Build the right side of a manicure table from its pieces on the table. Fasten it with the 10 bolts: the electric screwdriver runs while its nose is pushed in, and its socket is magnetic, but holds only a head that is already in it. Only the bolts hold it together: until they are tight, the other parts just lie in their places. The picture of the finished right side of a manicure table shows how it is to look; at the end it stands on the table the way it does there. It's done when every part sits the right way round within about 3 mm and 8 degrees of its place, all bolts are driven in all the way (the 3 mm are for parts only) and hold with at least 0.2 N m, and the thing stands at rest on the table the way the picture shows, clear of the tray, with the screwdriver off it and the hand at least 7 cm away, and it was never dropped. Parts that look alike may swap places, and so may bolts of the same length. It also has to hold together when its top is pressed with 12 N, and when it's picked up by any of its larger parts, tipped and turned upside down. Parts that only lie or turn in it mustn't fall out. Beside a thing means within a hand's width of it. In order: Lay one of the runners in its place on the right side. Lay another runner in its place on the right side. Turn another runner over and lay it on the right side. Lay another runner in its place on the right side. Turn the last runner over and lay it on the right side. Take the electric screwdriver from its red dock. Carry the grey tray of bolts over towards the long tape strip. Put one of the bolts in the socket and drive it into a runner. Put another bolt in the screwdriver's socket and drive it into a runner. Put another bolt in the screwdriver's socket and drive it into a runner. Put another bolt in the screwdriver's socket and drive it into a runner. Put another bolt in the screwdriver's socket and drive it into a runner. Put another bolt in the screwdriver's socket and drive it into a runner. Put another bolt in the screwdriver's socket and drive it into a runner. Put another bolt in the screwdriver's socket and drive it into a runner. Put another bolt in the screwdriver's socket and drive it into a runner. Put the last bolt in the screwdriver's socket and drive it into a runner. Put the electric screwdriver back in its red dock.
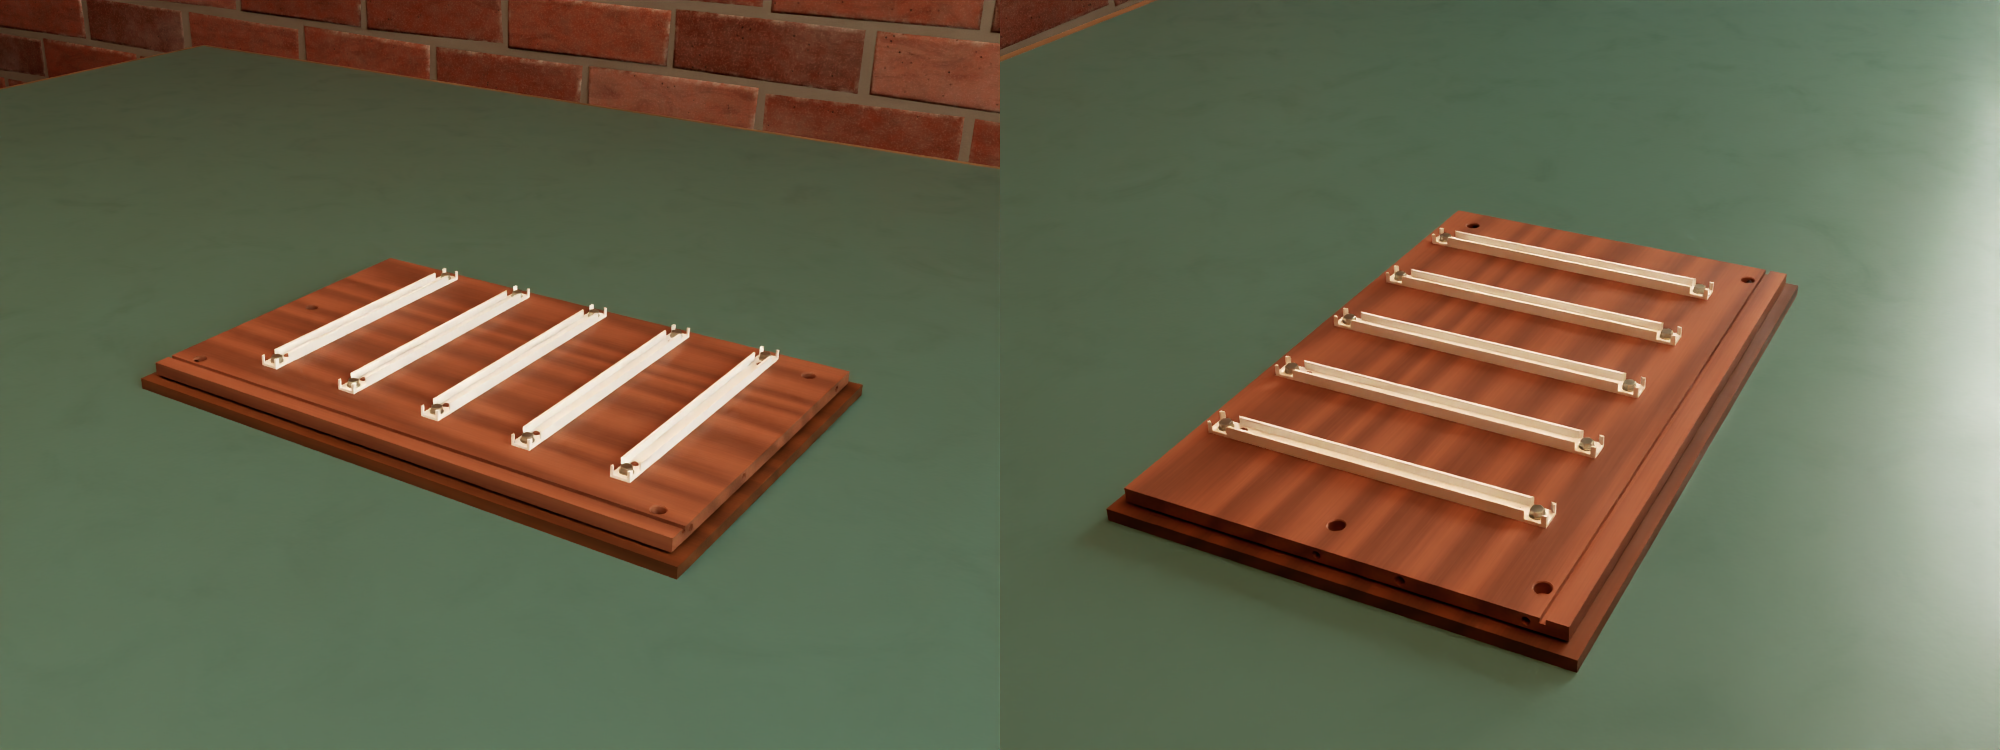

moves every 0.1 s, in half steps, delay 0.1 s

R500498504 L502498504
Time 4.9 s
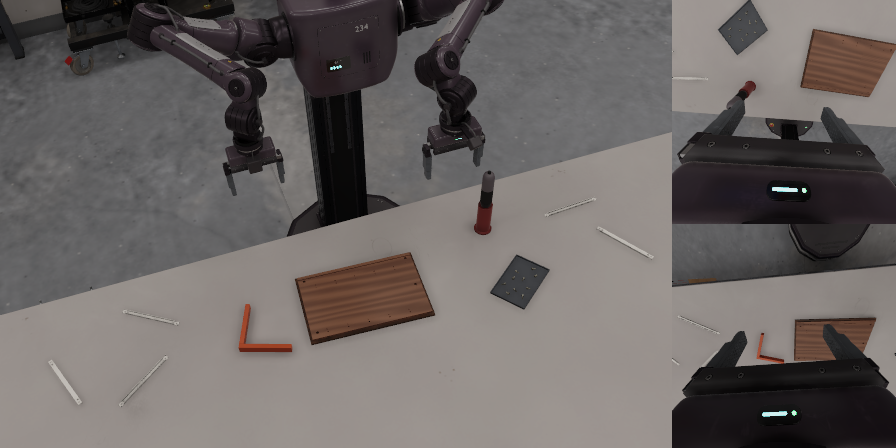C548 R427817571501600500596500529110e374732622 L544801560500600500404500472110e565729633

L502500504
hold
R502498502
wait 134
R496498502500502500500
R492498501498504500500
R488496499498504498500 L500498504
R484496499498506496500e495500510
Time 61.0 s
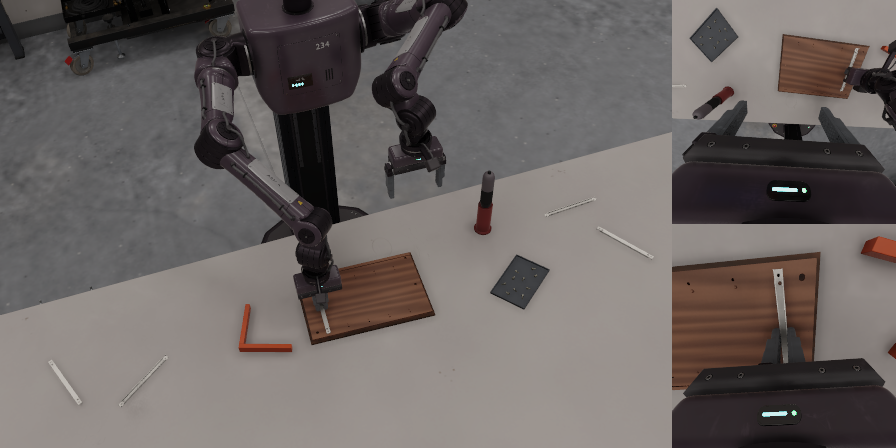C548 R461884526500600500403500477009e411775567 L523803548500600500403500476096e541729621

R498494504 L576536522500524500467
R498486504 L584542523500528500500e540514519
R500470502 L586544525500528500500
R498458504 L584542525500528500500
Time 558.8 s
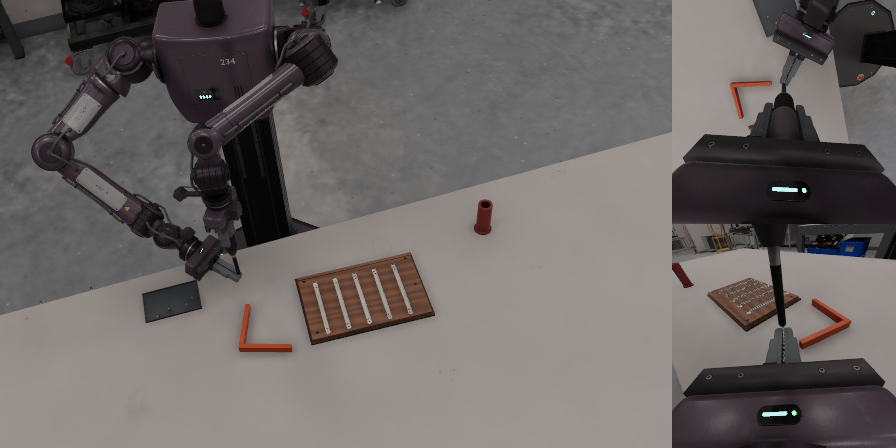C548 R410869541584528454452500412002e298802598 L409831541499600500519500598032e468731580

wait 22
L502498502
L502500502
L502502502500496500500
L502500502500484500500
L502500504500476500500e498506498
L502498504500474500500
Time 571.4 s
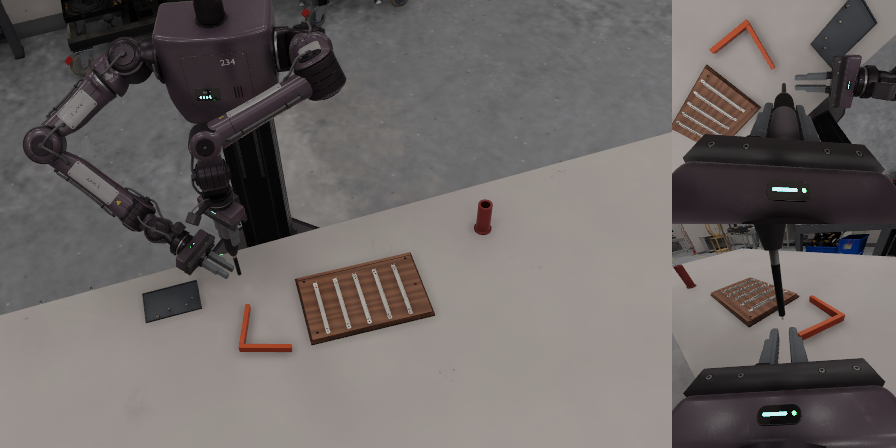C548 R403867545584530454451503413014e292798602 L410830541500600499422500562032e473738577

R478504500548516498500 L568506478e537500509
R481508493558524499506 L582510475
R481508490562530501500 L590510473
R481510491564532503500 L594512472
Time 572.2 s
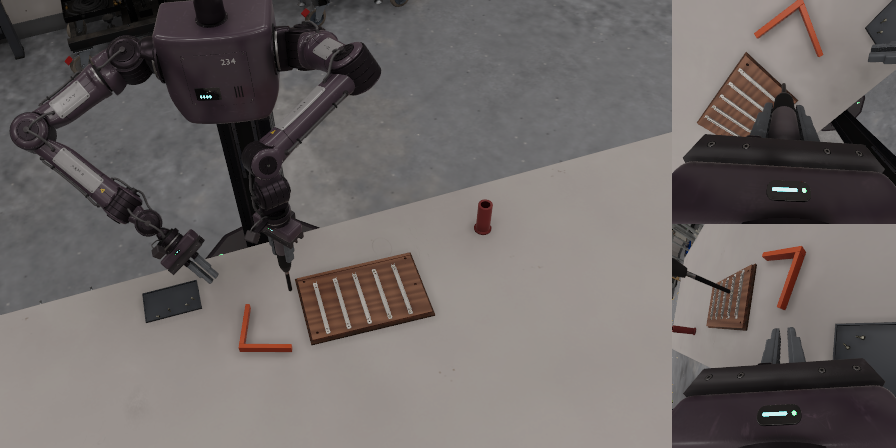C548 R392870542567565464426559468010e288789602 L445835529499600499422500562032e492740583

R479508492553548508500 L596506472
R479508494551550510500 L592502470e523520506
R479508494547552510500e531494461 L592502470
R477508492545556510500 L594504470
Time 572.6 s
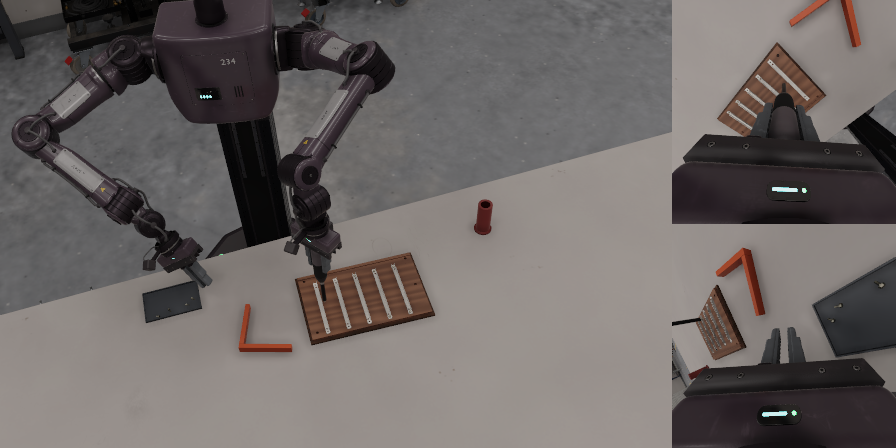C548 R388872539551581473421557522010e292788596 L466838522499600499422500562032e499743586

R477508494541558513500 L590504473
R478508496539558515500 L577510480e505532494
R477506494536560517500 L557512485
R475506492532562519500 L536514493
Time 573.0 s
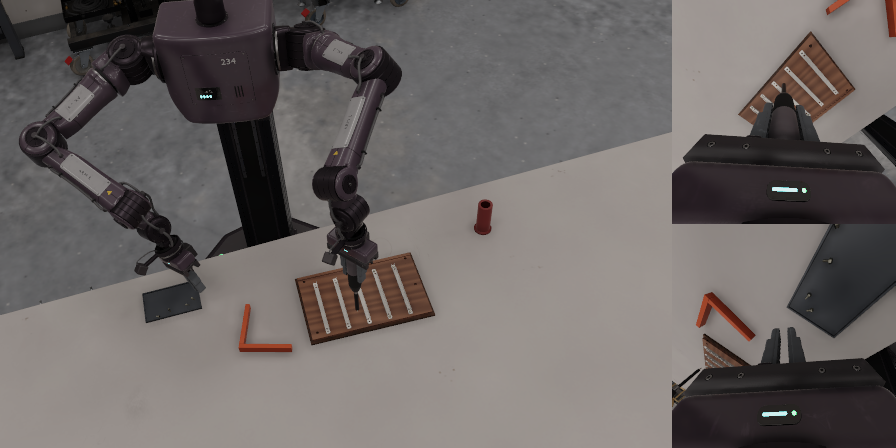C548 R383875537533593483437536569010e299788589 L486840515499600499422500562032e502747586

R475506492530562520500 L516514499
R475506494526560522500e559498461 L504514504
R480508496520554520500 L498512504
R484514499513544517500e546492470 L498508504
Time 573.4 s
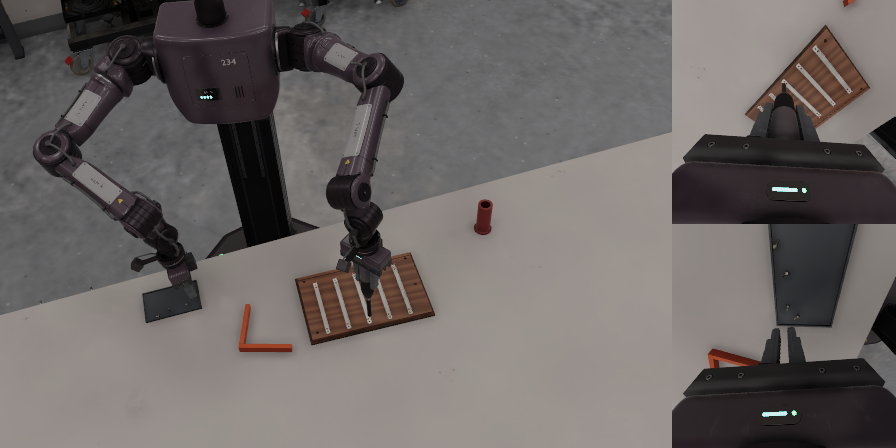C548 R377876535513599494474509596010e310789581 L491844514500600499422500562032e503750586

R488520501509530513500 L498506504
R494518498505516508500
R496516500 L496498502
R496510502
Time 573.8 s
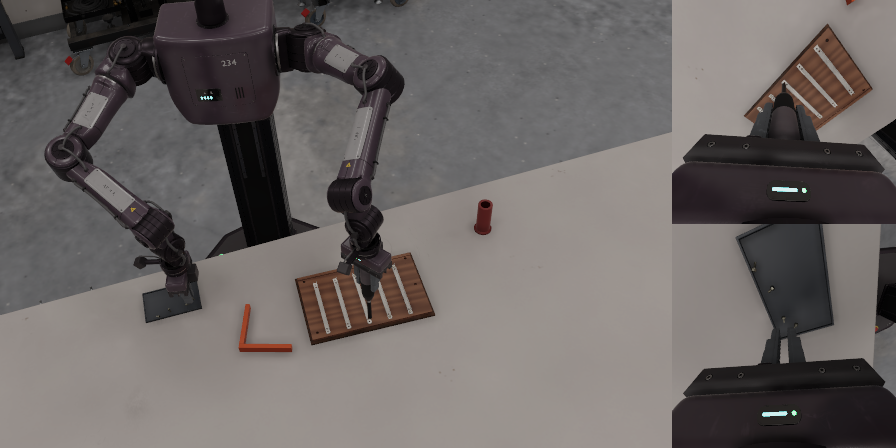C548 R375880535502600500498500600010e317789576 L492846514500600499422500562032e503752586

R498506502
L498496504
hold
hold
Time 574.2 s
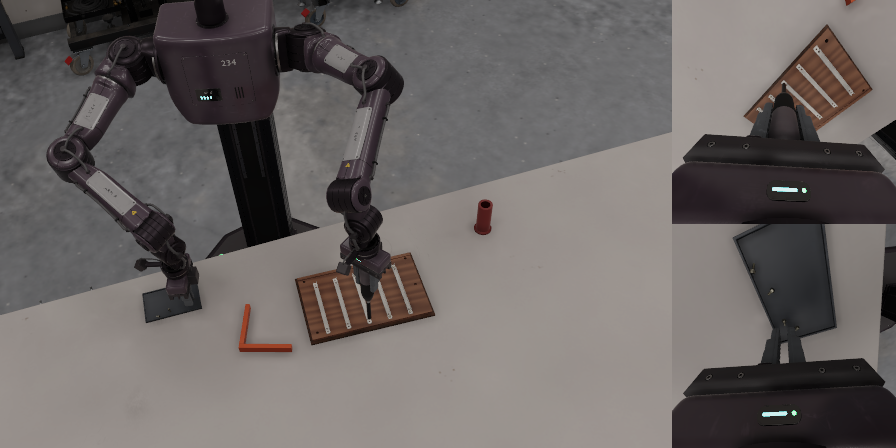C548 R375882534502600500498500600010e318789576 L491846514500600499422500562032e503752585

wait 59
R494500502 L498498502
R490500503500498500500 L496502502
R484502503500496500500 L496504502
R482506503498494500500 L496504502
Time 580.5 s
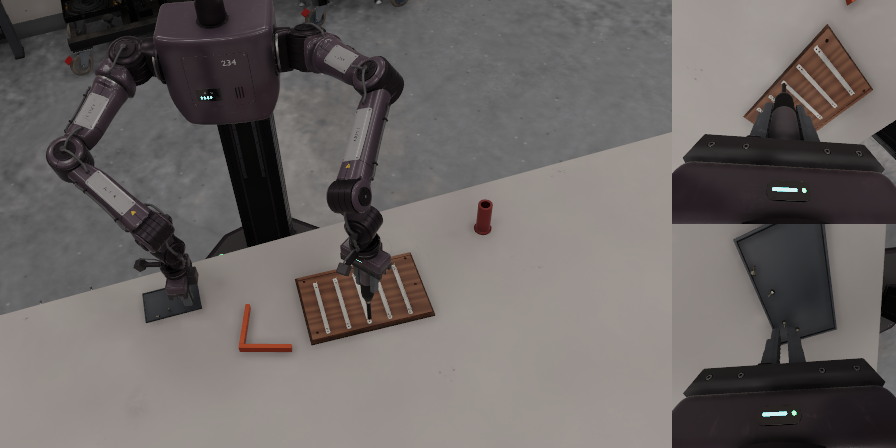C548 R374883534502600500497500600010e317789577 L491847514500600499422500562032e503752585

R482508503500494500500 L498502502
R484508503500496500500e500496500 L498502502
R490510503
R496510502500498498500 L498502502
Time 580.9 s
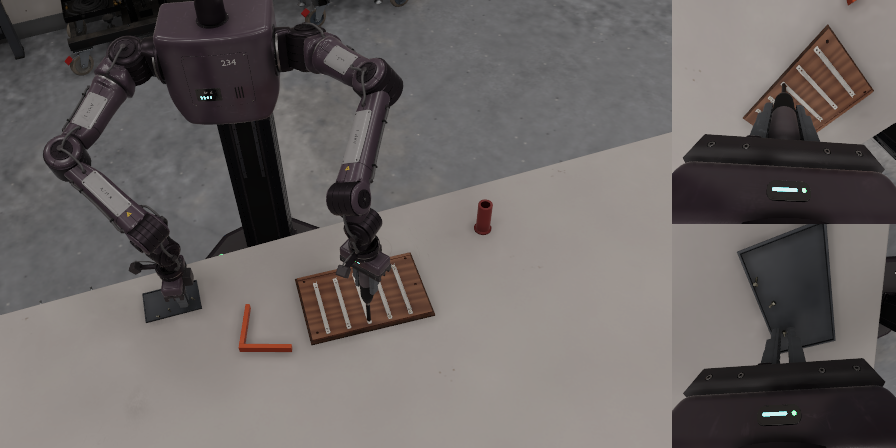C548 R370884535502600500493500600010e315789578 L491848514500600499422500562032e502753585

R498510502
R498506500
R498504500
L500502504
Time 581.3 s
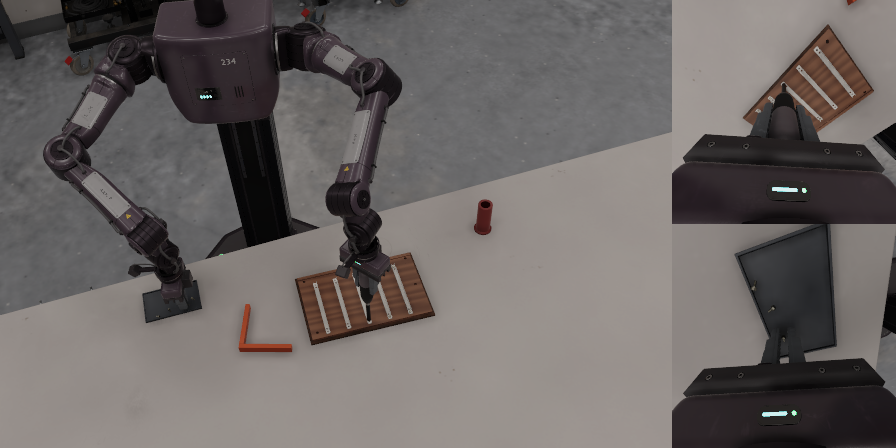C548 R370887535503600500492500600010e315790578 L491848513500600499422500562032e502753584

hold
hold
hold
R500500502500500500496
hold
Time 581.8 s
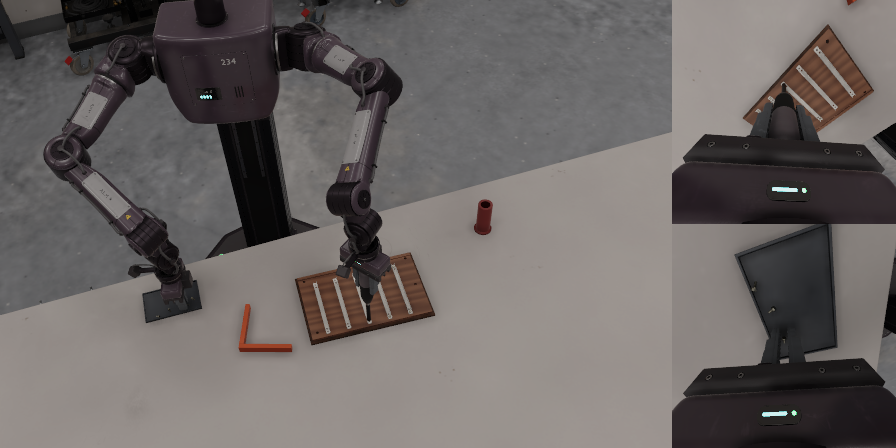C548 R370887535503600500492500600010e315790578 L491848514500600499422500562032e502753585

hold
hold
hold
R498498502
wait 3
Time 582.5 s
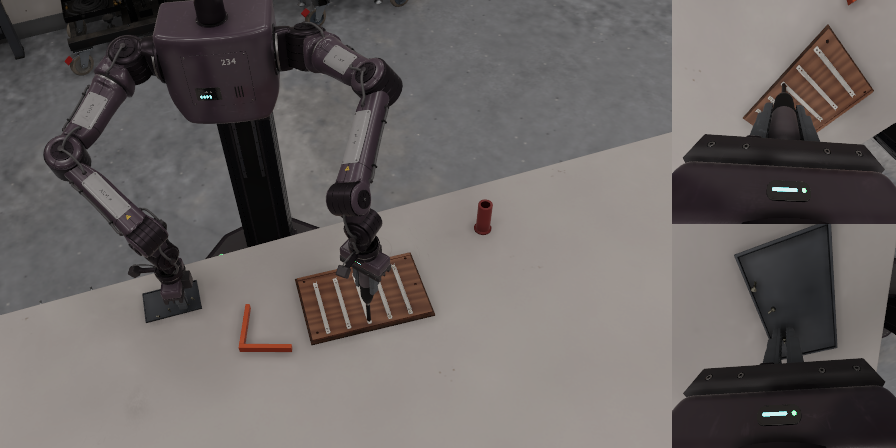C548 R370887535503600500492500600007e315790578 L491848514500600499422500562032e502753585

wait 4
R498498502
R494496502
R488494503
R484496503
R484498505
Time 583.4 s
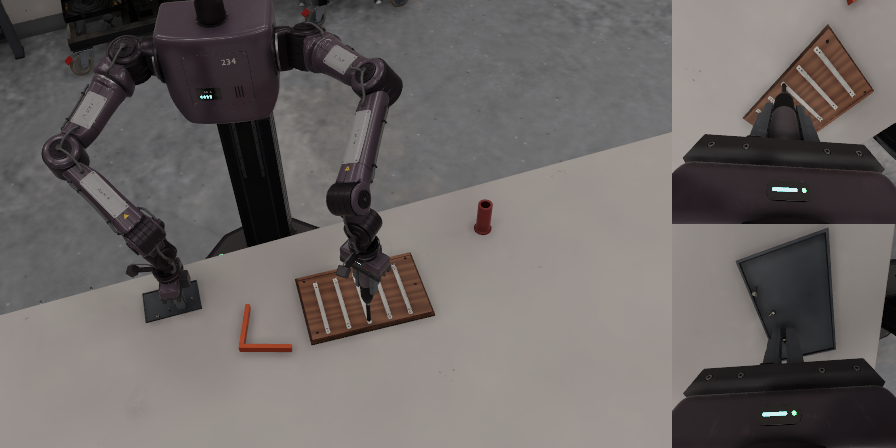C548 R368886535503600500492500600007e314789578 L491848514500600499422500562032e502753585

R487500507
R490500505
R494502502
hold
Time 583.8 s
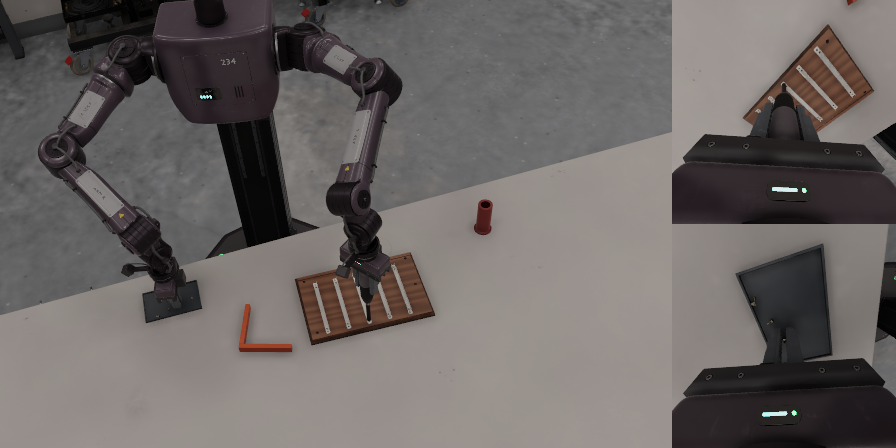C548 R366887535503600500492500600007e312789580 L491848514500600499422500562032e502753585

R498500502498500500504
hold
hold
hold
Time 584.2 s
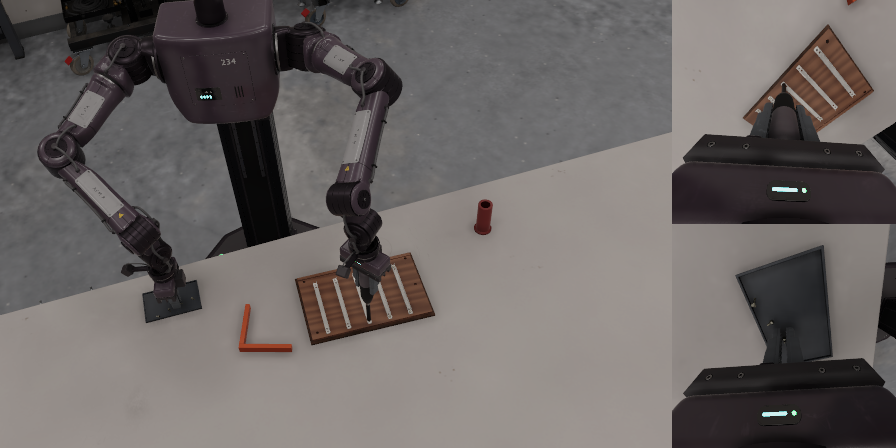C548 R365887536503600499492501600011e312789580 L491848514500600499422500562032e502753585

hold
hold
hold
hold
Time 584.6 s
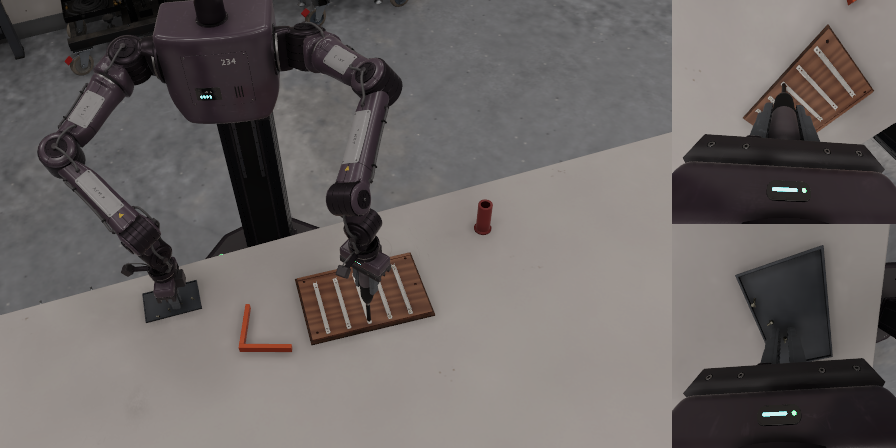C548 R365887536503600499492501600011e312789580 L491848514500600499422500562032e502753585

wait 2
R500500502
R502500502
R506498503
R510498503
R512498503
R514498503
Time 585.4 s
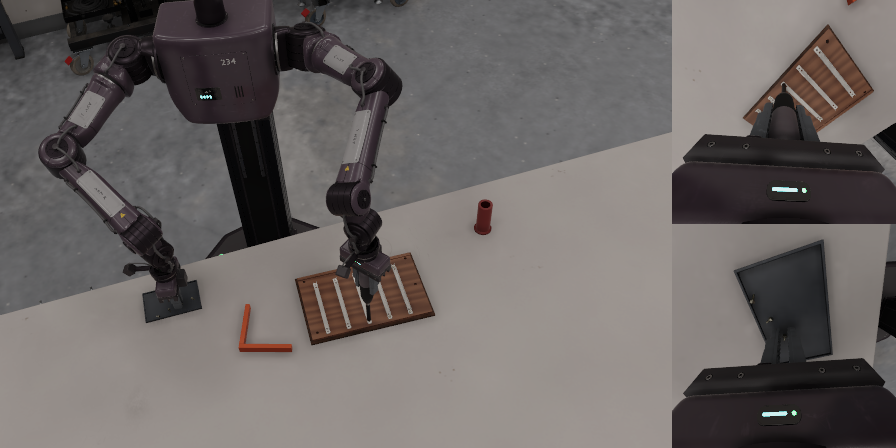C548 R367887536503600499492501600011e312790580 L491848514500600499422500562032e502753585

R514498503
R512500503
R508500501
R504500502
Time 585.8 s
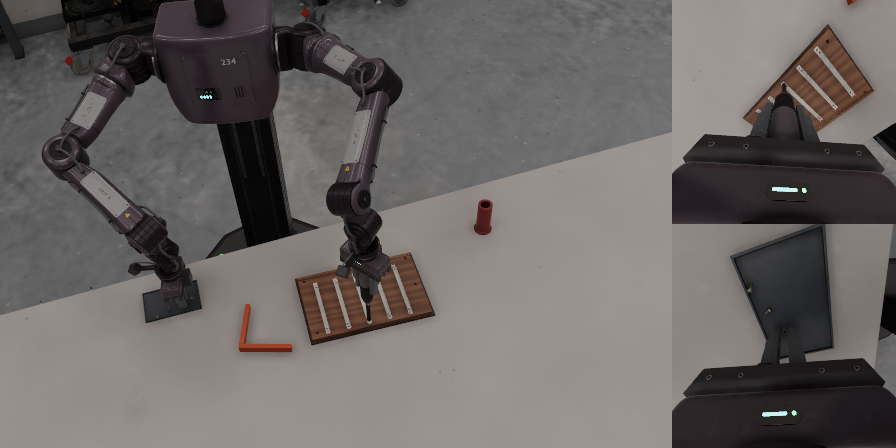C548 R370887536503600499492501600011e314790579 L491848514500600499422500562032e502753585

R500500502
hold
R498500502
hold
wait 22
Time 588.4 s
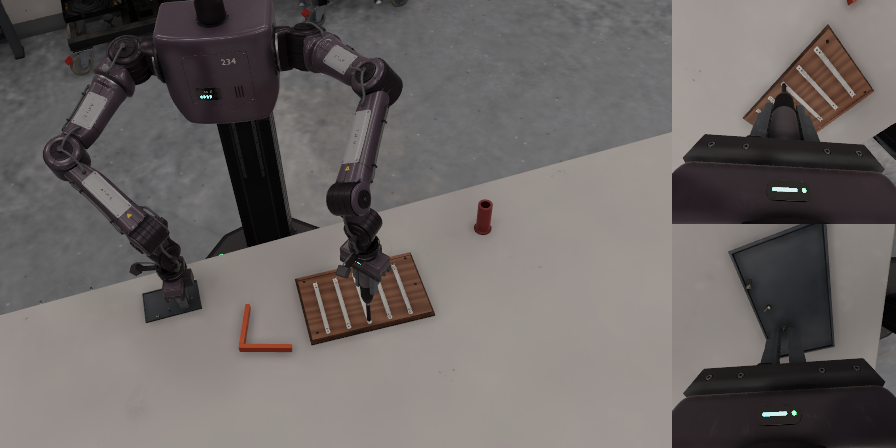C548 R370887536503600500492501600011e315790579 L491848514500600499422500562032e502753585

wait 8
R500500502500500500490
L498498504
L500498504
L500498506
R498500502500500500500 L500498506
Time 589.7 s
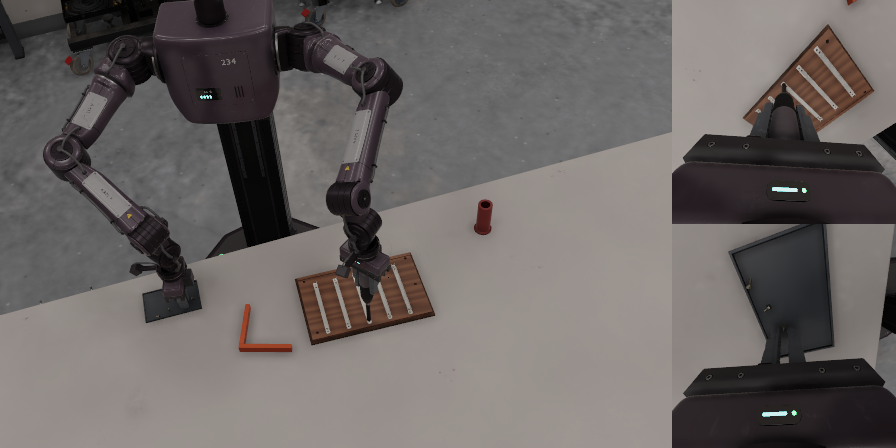C548 R371887536503600500492501600003e315790578 L491848514500600499422500562032e502753585

L500498506
hold
L498496504
L498498502
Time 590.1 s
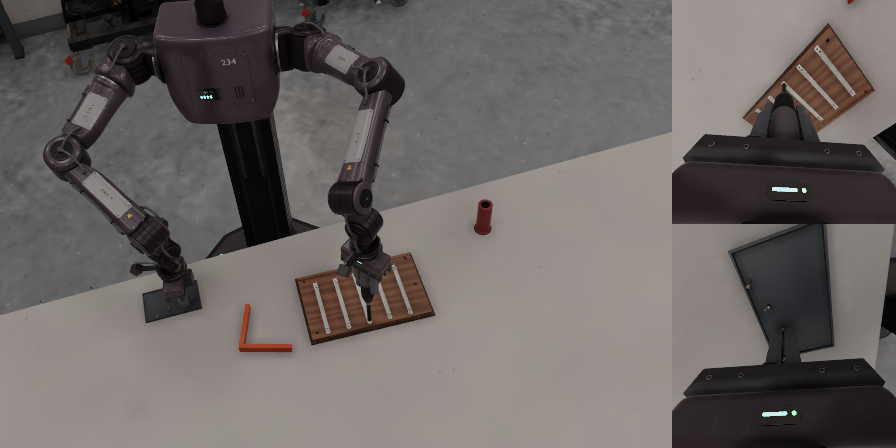C548 R371887536502600500492500600002e315790578 L491849514499600499422500562032e503753585

L498498500
hold
hold
hold
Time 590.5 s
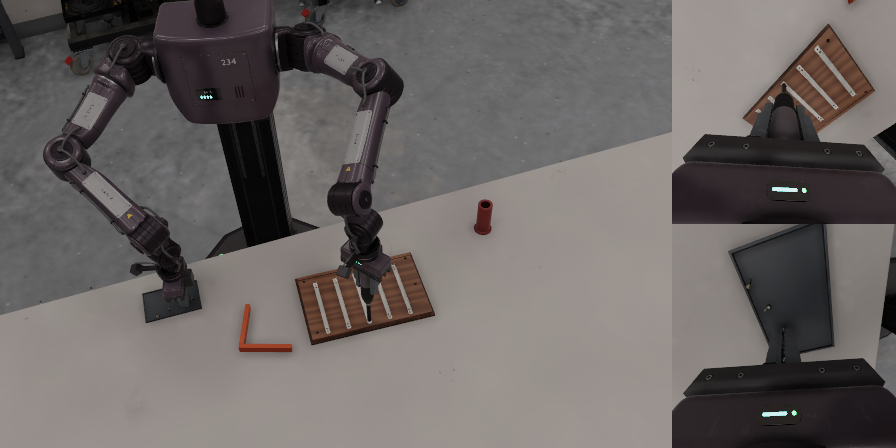C548 R371887536502600500492500600002e315790578 L491849514500600499422500562032e503753585

hold
hold
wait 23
R498494500 L498498504
R498488500 L496500504
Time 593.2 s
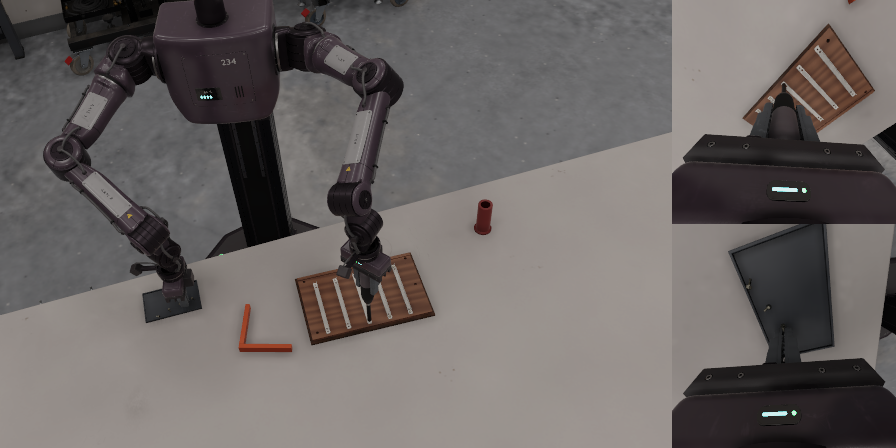C548 R370887536502600500492500600002e315790578 L491849514500600499422500562032e503753585

R500476502 L498500502
R500468502500496498500 L498500502
R506466502496486494500 L498504504
R512470503493474491500 L498506504
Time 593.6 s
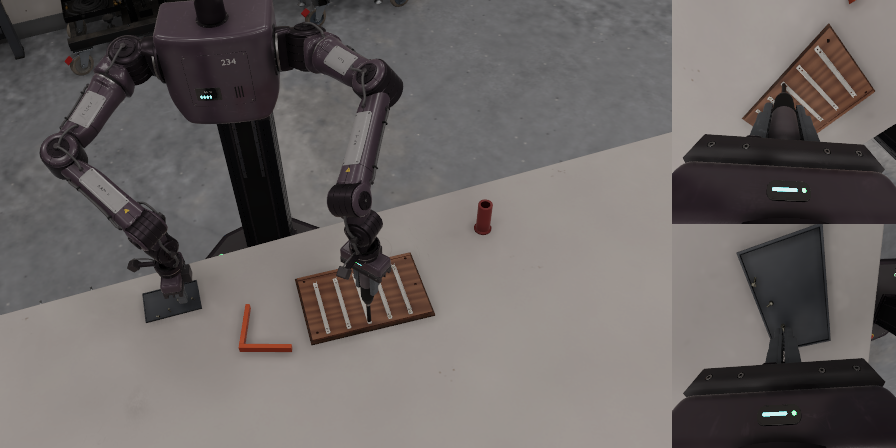C548 R371882536504600499490501599002e314788579 L491850514500600499422500562032e502753585

R518478505487460485500 L498506504
R525484506480448480500 L498506502
R527488510476442478500e456490528
R527490512472440478500
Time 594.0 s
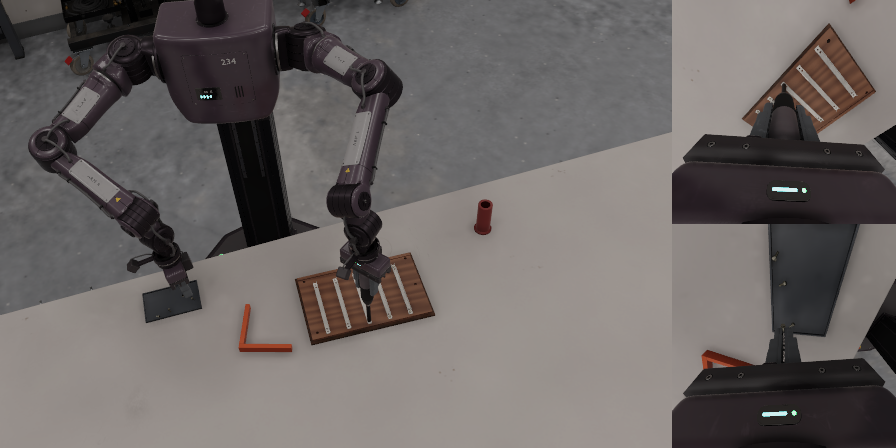C548 R375877537518598491458516589002e307786582 L491850514500600499422500562032e502754584

R529490510468438481500
R531492510464440483500 L500504504
R531492508462442483500
R529492510459442485500
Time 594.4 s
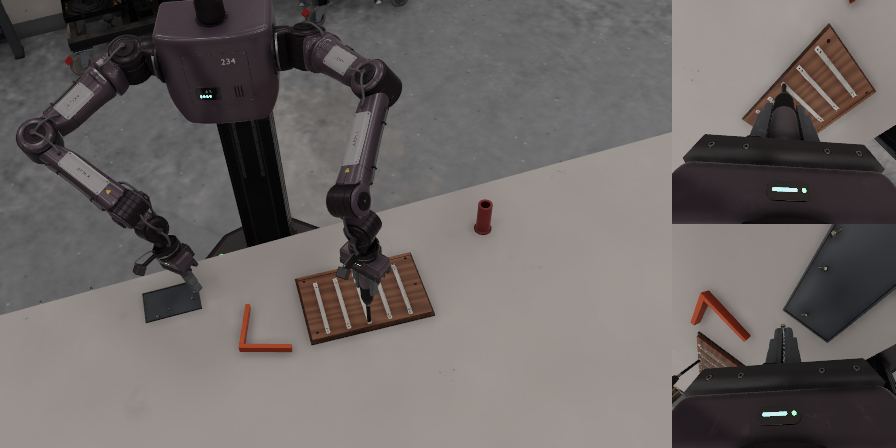C548 R382875539538590480428542554002e298785589 L491850514500600499422501562032e502754584

R527488510455444488500
R527490510453446488500
R527490508449450490500
R527490510447452492500e489506517
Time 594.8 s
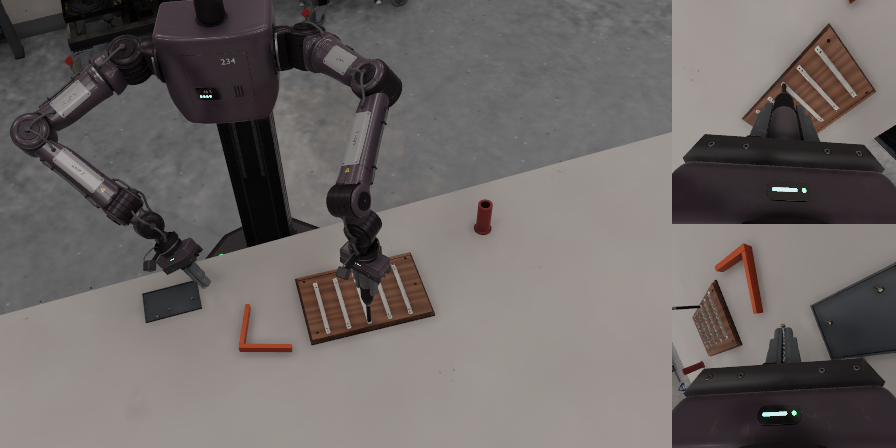C548 R388873540556577470420560503002e292786596 L491850514500600499422501562032e502754584

R527490510443454493500
R527488508441458495500
R527488510440462497500
R527488510438464497500
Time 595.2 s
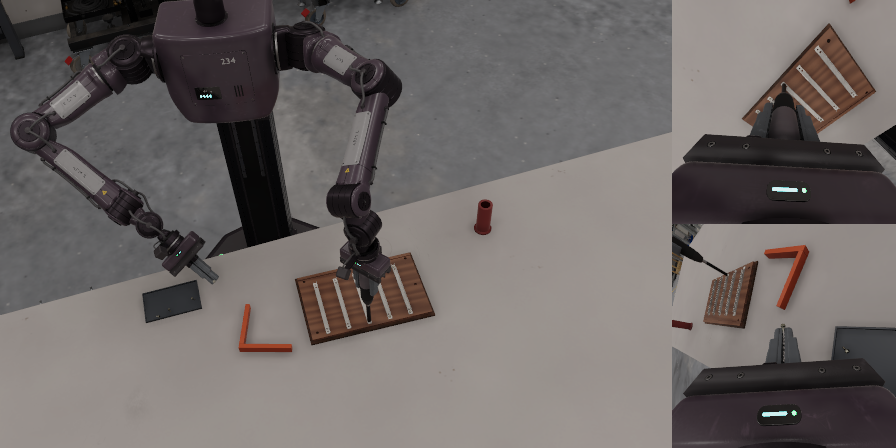C548 R394871542571559462430552451002e289788600 L491850514500600499422501562032e502754584

R525488510436468497500
R525488508436472499500e513522493
R530490504442476501500
R536492497452482500500
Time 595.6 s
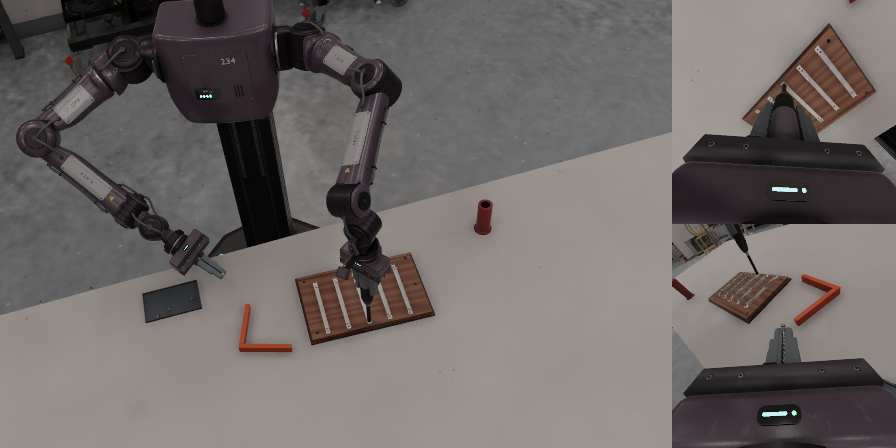C548 R400869544581539456446520418002e291793601 L491850514500600499422501562032e502754584

R539498491466490499500
R537502487480496500500
R529502490492498501500
R519502492
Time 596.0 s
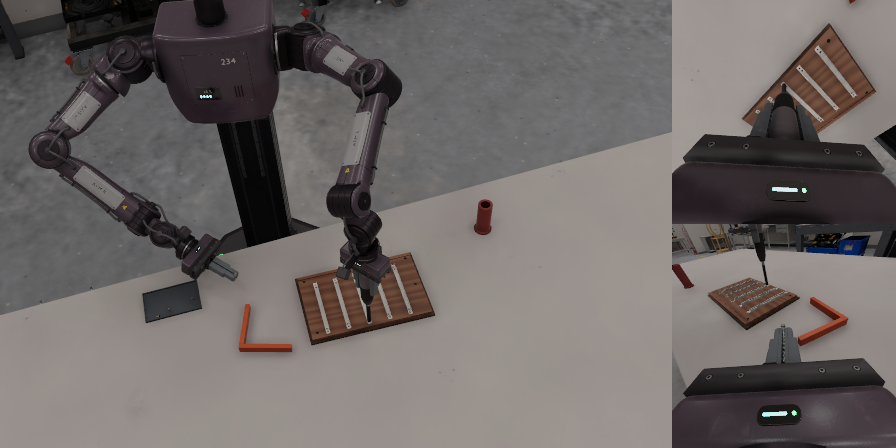C548 R408869542584528454452500412002e297799597 L491850514500600499422500562032e502754584

hold
hold
R498500502
hold
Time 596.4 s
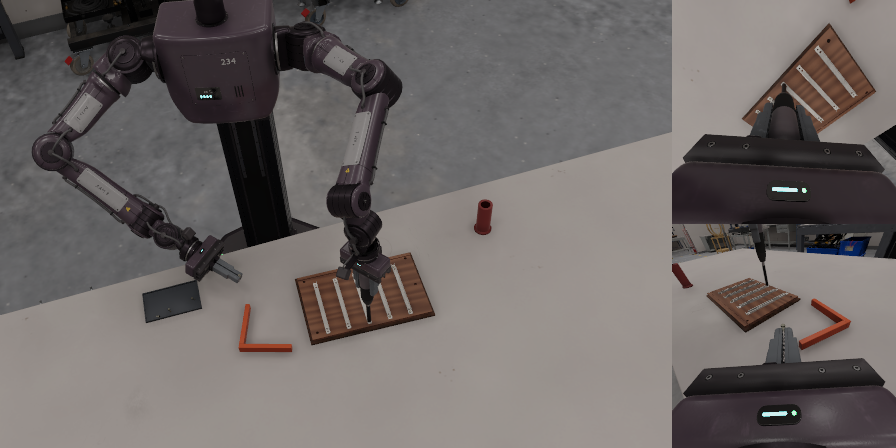C548 R410869541584528454452500412002e299800595 L491850514500600499422501562032e502754584

hold
hold
hold
hold
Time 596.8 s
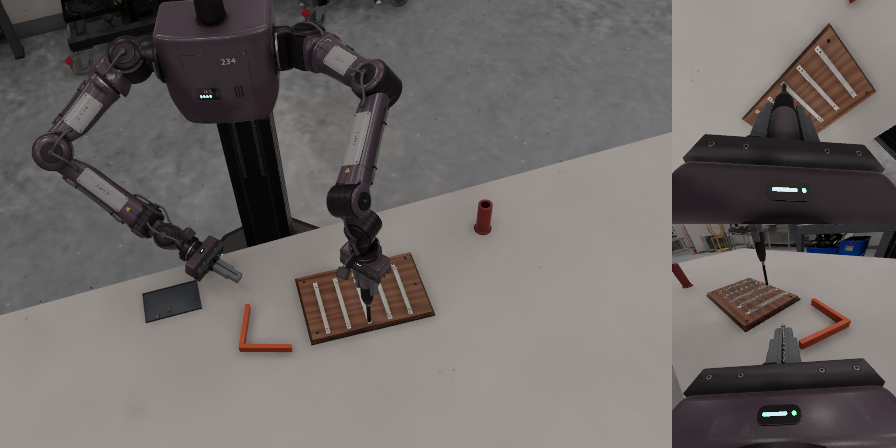C548 R410869541584528454452500412002e299800595 L491850514500600499422501562032e502754584

hold
hold
L500506504
L500508504e500518496
